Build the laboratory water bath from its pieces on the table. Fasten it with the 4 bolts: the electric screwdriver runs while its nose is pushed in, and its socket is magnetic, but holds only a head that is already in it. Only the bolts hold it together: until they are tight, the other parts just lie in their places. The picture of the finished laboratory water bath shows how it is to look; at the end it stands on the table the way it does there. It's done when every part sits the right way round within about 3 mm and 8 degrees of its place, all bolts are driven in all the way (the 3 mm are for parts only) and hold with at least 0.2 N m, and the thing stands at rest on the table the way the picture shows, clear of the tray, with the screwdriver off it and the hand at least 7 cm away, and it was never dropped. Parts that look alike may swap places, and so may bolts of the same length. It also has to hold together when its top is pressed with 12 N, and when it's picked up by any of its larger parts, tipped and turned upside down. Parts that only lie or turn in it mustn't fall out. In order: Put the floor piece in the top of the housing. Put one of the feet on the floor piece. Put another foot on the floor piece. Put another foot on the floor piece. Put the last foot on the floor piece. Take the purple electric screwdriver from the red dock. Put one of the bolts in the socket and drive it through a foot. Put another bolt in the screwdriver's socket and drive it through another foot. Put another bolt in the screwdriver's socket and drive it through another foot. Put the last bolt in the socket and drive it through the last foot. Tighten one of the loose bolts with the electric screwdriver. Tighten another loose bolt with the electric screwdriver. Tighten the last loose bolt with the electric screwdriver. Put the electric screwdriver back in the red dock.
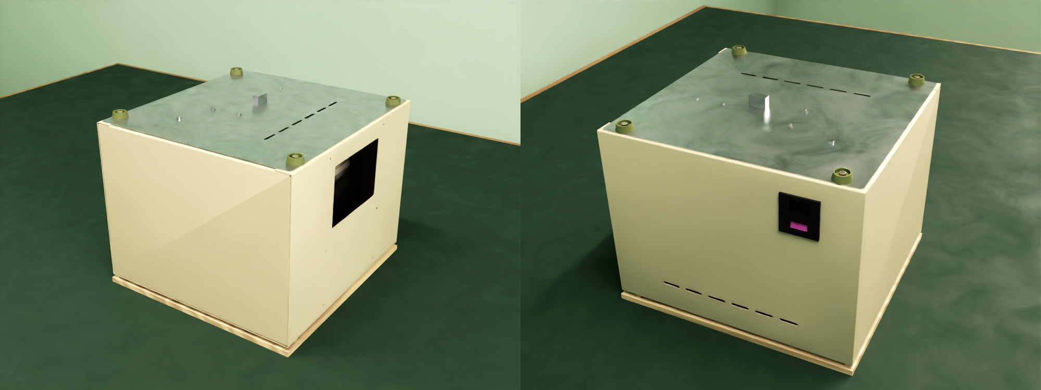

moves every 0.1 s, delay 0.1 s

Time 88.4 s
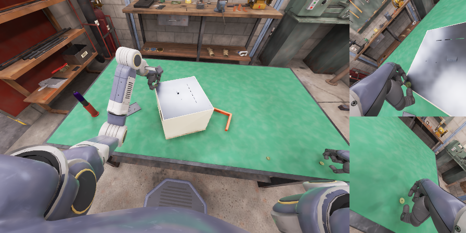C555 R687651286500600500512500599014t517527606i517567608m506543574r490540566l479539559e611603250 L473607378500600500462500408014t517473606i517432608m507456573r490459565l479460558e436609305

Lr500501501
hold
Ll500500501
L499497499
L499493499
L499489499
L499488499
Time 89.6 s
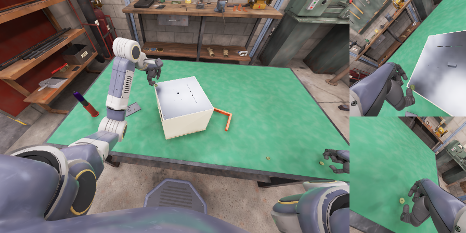C555 R687651286500600500512500599014t517527606i517567608m506543574r490540566l479539559e611603250 L474600377500600500462500408013t517473606i517433608m507456574r490460566l478461560e436605308

hold
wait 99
R498499500
R497501500
R497503500
R497504500
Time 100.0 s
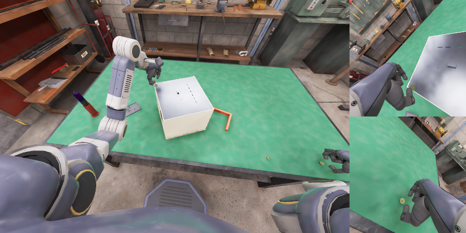C555 R686651286500600500512500599014t517527606i517567608m506543574r490540566l479539559e611603250 L474599377500600500462500408013t517473606i517433608m507456574r490460566l478461560e437604309

R497504500
R497504500
R497504500
R497504500
R498504500
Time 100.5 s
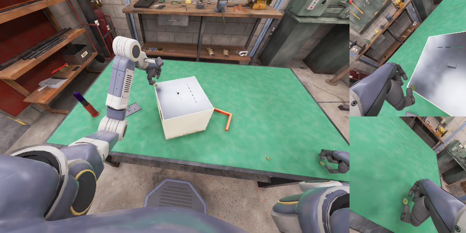C555 R685654287500600500512500599014t517527606i517567608m506543574r490540566l479539559e610605250 L474599377500600500462500408013t517473606i517433608m507456574r490460566l478461560e437604309

R498504500
R499504500
R499504500
R500503499
R499502499
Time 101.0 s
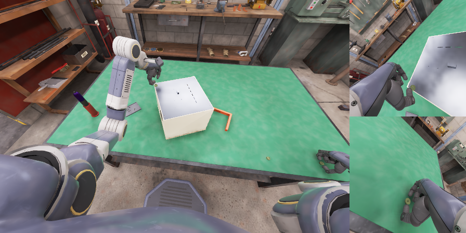C555 R685657287500600500512500599014t517527606i517567608m506543574r490540566l479539559e610605250 L474599377500600500462500408013t517473606i517433608m507456574r490460566l478461560e437604309

R499502499
Rt500499500
Ri500501501
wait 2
R499502498
R499505497
R499507497
R500499499500500500500t500499501i499501502
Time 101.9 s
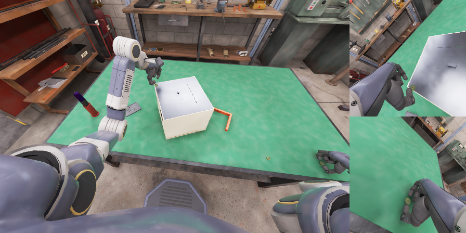C555 R685657287500600501512499599014t517527606i518567607m506543574r490540566l479539559e610605250 L475599377500600500462500408013t517473606i517433608m507456574r490460566l478461560e437604309

hold
R500500500
hold
hold
hold
Rt500501500i499502501
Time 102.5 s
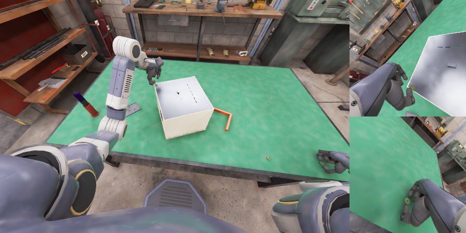C555 R685657287500600501512499599014t517526607i517567608m506543574r490540566l479539559e610605250 L475599377500600500462500408013t517473606i517433608m507456574r490460566l478461560e437604309

hold
R498501498
R498503498
R497505497
R497506497
R500499500500500500500t500499500
R500499500
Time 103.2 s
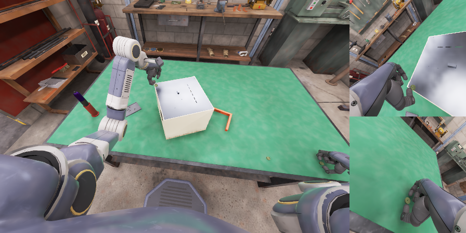C555 R686657287501600501512499599014t517527606i517569608m506543574r490540566l479539559e610605250 L475599378500600500462500408013t517473606i517433608m507456574r490460566l478461560e437604309

Ri500500501
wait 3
Ri500499500
hold
Rt500505500i500494500
hold
Ri501495500
Ri501495500
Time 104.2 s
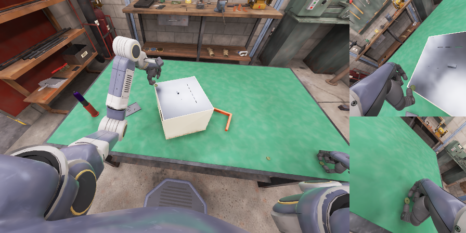C555 R685657287501600501512499599010t517529606i517564608m506543574r490540566l479539559e610605250 L474599377500600500462500408013t517473606i517433608m507456574r490460566l478461560e437604309

Rt500501500i500495500
Rt500502500i500495500
Rt500499499i500499499
Rt501502498i501498498m500500498r500500498l500500498
Ri501497498m500500497r500500497
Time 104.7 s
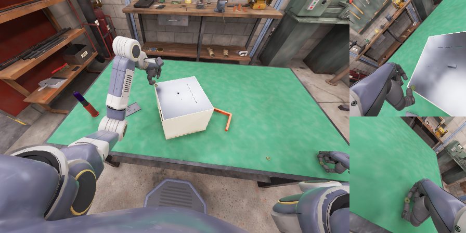C555 R685657287501600501512499599006t517531607i518560608m506543574r490540566l479539559e610605250 L474599377500600500462500408013t517473606i517433608m507456574r490460566l478461560e437604309

Rt501504499i501496499m500500497l501500497
Rm500500497r500500497
Rt500503499i500495499m500500497r500500497l501501497
Rm500500497
Rm500500497r500500497l500500498
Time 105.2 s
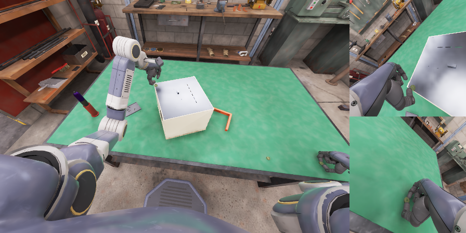C555 R685657287501600501512499599004t518533606i519559608m506543570r490540562l479539556e610605250 L474599377500600500462500408013t517473606i517433608m507456574r490460566l478461560e437604309

Rt500502499m500500497l500500498
R499498500t500501499i501496498m500500497r500501498l500501498
R499496500i501497498m500501498l500501499
R498494499m500501500r499502500l500501500
R498492499t499500500i500498499m500500502r499501501l500500501
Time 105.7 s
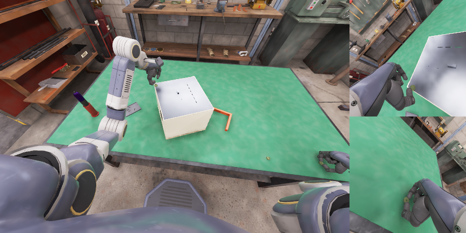C555 R685656287501600501512499599004t518533606i518559608m506544565r490541558l479540553e610605250 L474599378500600500462500408013t517473606i517433608m507456574r490460566l478461560e437604309

R499490499l500500502
R500489500i500499500m500500502r500500502
R499492500m500500502r500499502
R499496499l500499501
R499499499
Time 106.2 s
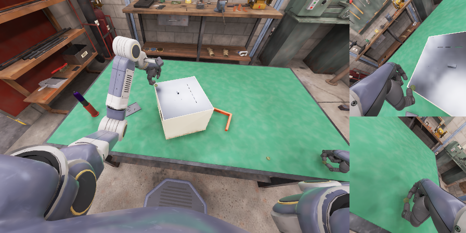C555 R685652287501600501512499599004t517532606i518558607m506544568r490541561l479541555e610605250 L474599377500600500462500408013t517473606i517433608m507456574r490460566l478461560e437604309

Rm500500501
Rl501500501
Rr500500501
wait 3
Rm500500501
hold
Rt501501499
hold
hold
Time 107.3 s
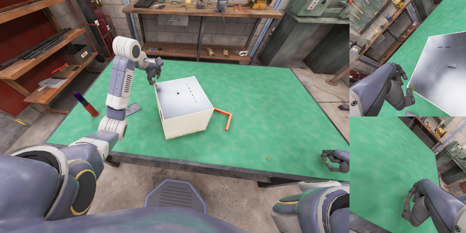C555 R685652287501600501512499599004t517532606i519558607m506544570r490541562l479540556e610605250 L474599377500600500462500408013t517473606i517433608m507456574r490460566l478461560e437604309

Rt500500499
hold
hold
hold
hold
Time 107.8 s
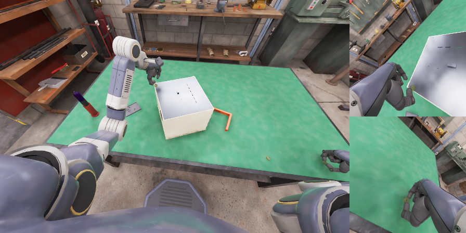C555 R685652287501600501512499599004t518532606i519558607m506544570r490541562l479540556e610605250 L474599377500600500462500408013t517473606i517433608m507456574r490460566l478461560e437604309

hold
hold
Rt499501500
hold
hold
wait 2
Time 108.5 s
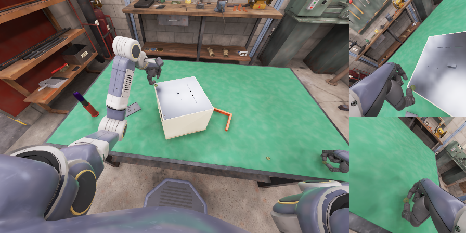C555 R685652287501600501512499599004t517532606i519558607m506544570r490541562l479540556e610605250 L474599377500600500462500408013t517473606i517433608m507456574r490460566l478461560e437604309

hold
hold
Rt500501499
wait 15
Ri500500501
hold
